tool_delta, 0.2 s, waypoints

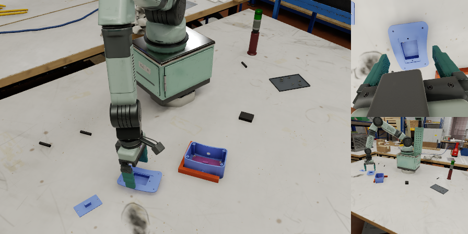R -116 764 647, 5 100 -1, 28 0 96, 94. Camera 816, 0 65 76, 100 0 0

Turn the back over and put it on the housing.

R496500508501506501500
